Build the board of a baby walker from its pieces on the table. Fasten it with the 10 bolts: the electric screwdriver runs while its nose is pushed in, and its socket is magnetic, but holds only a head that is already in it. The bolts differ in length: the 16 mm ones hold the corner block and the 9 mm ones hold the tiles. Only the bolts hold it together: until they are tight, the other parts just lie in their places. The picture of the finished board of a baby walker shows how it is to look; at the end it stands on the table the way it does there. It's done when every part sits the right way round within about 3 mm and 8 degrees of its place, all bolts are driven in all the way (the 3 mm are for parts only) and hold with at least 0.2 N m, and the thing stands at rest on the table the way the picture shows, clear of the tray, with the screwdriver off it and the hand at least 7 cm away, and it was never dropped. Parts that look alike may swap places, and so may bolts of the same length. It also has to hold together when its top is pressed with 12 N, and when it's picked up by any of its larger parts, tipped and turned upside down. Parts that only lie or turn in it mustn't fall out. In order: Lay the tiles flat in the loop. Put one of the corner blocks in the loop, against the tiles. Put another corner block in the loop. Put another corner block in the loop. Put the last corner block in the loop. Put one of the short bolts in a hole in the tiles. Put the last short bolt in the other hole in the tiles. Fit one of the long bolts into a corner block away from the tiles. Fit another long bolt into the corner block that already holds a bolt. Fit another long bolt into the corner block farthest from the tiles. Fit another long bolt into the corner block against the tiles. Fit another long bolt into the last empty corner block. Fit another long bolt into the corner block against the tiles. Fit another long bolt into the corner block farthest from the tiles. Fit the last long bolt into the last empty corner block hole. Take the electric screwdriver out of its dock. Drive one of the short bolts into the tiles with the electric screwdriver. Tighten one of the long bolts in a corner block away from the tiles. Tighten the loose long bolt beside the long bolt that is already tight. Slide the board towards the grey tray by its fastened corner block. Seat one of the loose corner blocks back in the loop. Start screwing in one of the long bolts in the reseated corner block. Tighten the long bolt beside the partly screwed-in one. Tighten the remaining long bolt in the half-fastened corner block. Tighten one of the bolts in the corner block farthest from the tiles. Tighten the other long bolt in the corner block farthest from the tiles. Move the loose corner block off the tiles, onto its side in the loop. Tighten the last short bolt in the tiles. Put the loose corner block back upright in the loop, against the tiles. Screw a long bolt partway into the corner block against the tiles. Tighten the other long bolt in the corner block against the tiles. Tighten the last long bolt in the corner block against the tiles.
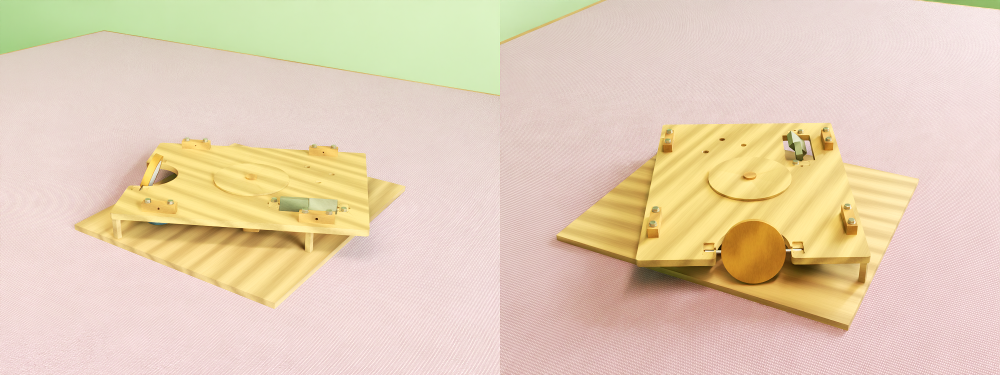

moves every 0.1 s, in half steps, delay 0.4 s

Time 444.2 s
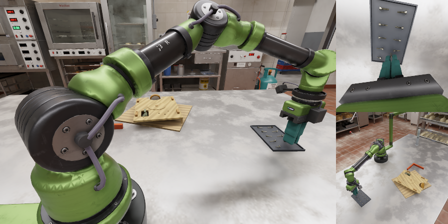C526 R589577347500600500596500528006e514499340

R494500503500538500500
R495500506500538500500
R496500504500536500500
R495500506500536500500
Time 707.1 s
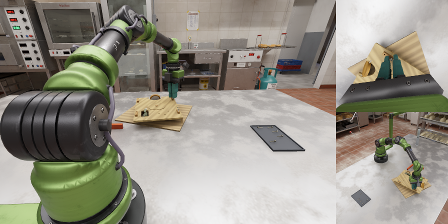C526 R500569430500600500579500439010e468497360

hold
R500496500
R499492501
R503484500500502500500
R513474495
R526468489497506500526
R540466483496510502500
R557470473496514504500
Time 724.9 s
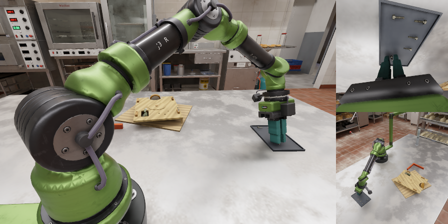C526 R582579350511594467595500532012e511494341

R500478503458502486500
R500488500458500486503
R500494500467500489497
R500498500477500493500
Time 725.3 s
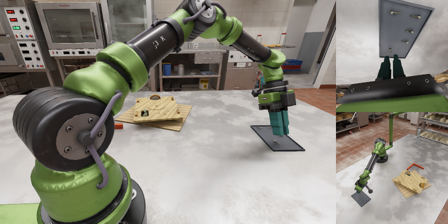C526 R583572350515589457595500532012e508494343

hold
hold
R500498500
hold
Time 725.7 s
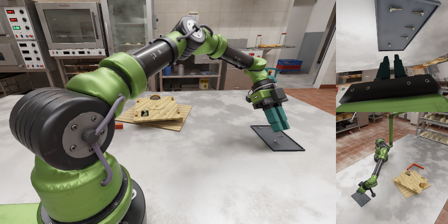C526 R583569350522573435595500532016e505504350

hold
hold
hold
hold
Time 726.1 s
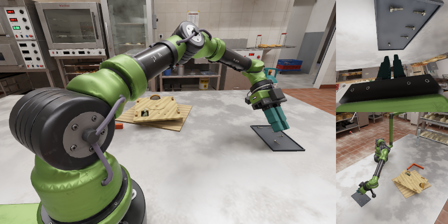C526 R583569350522571433595500532013e505507351

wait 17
R499504499
R500512497
R500520497500502500500
R499530499
R499530499
R500522500
R500512500
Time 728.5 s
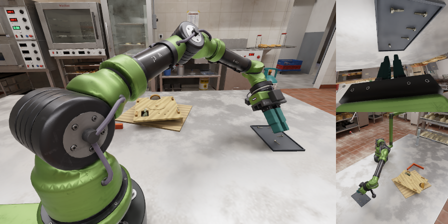C526 R582571349522571433595500532013e505507351

hold
R500502500
hold
hold
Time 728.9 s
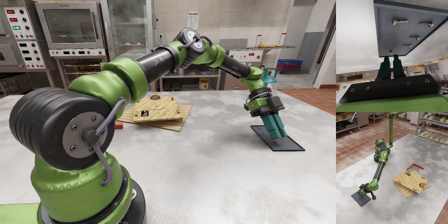C526 R582576349522571433595500531013e506510352

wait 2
R500502500
R500506500
R499508499
R499510499
R500510500
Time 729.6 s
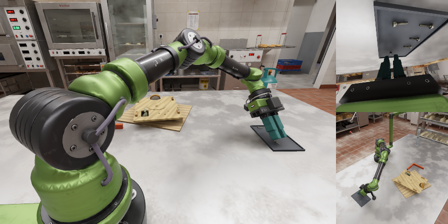C526 R582576349522571433595500531013e506510352

R501510501
R501510501
R500508500
R500500500
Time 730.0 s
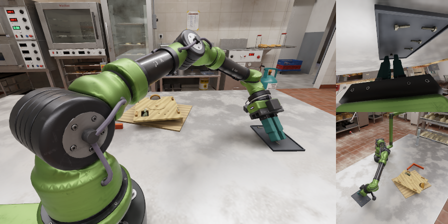C526 R582578349522571433595500531013e506511352

hold
hold
hold
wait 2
R500500500500500500495
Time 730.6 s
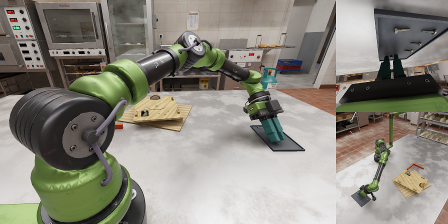C526 R582579349522571433595500531013e506512352

hold
hold
R500500500500500500497
hold
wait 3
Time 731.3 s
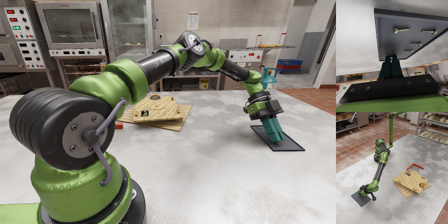C526 R582579349522571433595500531007e506512352

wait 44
R500498500
R500492500
R497484503
R492472512501498501500
R483460519504494504500
R472452531510488509500
R461452543516484512500
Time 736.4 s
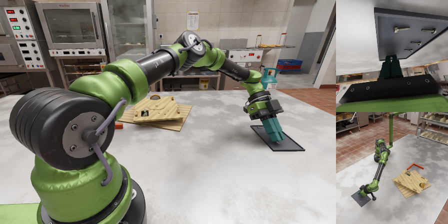C526 R582578349522571433595500531006e506511352

R447456555519480515500
R436462561519478517500
R431474564522476520500
R428484564521476522500
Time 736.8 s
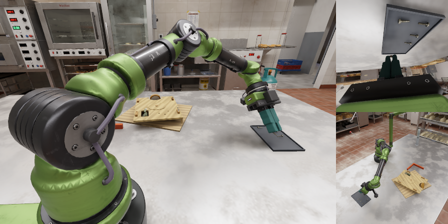C526 R579570353522574437594502535006e502504352

R422490562522474523500
R416490559521472524500
R413490556521472524500
R412492555521472524500
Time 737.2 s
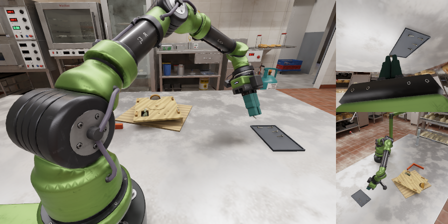C526 R566562366521585452586507551006e494490350

R409494552520472526500
R407494548518472527500
R406496541518472527500
R404498534518472530500
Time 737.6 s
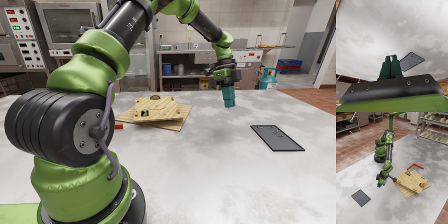C526 R549560378514594470572511568006e487480346

R404500531517470532500
R402502527517470532500
R398504520517470532500
R397506512514470532500
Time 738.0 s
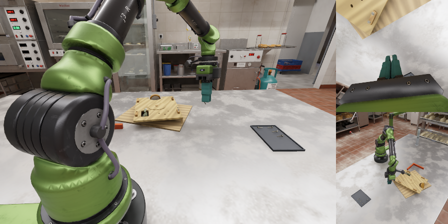C526 R529559389500599485554513583006e483474341

R398508508513470533500
R401508505512470535500
R404512499512470535500
R406516496510470534500
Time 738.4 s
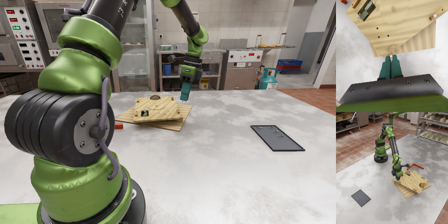C526 R507560394479598495531511594006e482470337

R418518493508474529500e517514508
R432516492507478525500
R452512494505484518500
R469508496502490513500
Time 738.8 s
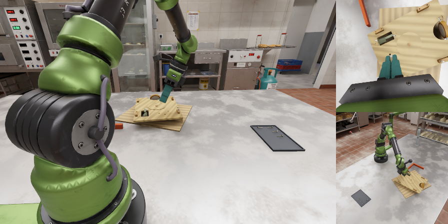C526 R486562395456590496507507600006e483470337

R486504498
hold
hold
hold
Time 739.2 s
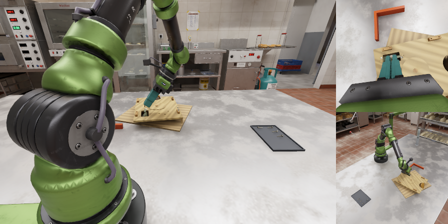C526 R471565393442581492489501599006e486472338

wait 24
R497500500
R493502499
R489504498
R487504496
R487502496
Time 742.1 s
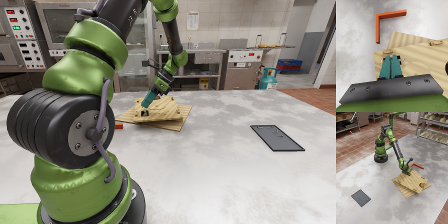C526 R470565393440579491487501599006e486473339

R489502498
R489502498
R489504498
R490506499
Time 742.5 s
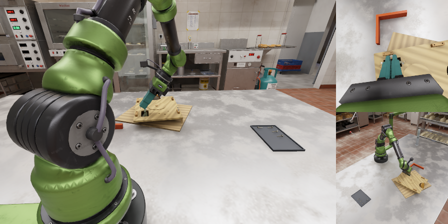C526 R468566393440579491487501599006e485472339

R493508499
R496508499
R497506500
R499506499
